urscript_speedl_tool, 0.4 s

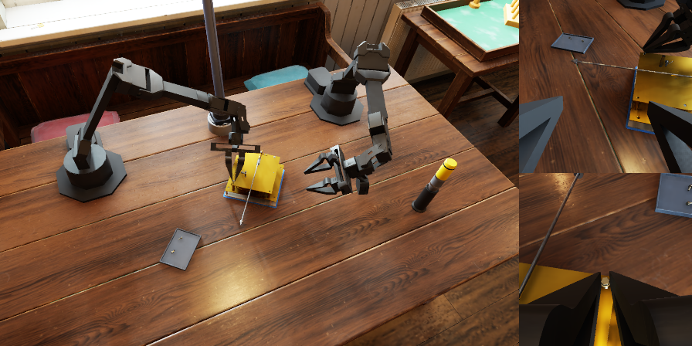R -10 918 702, -1 66 -75, -100 -2 0, 6. L 199 813 622, -83 56 -6, 0 10 100, 60. Camera 1001, 6 78 62, 100 -7 0

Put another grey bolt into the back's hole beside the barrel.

speedl(in_tool([-0.003, 0.000, 0.007, -0.01, 0.00, -0.02]), a=5) # right
rq_move(255) # right
speedl(in_tool([0.000, 0.000, 0.000, 0.00, 0.00, 0.00]), a=5) # left
rq_move(25) # left
